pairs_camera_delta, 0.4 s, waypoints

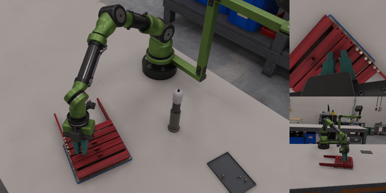R -219 183 980, -6 82 57, -99 -12 7, 14. Camera 910, 0 -68 -73

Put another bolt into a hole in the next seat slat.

position x=+5 y=+0 z=+1 rotation rx=+4.0 ry=-19.8 rz=-23.2
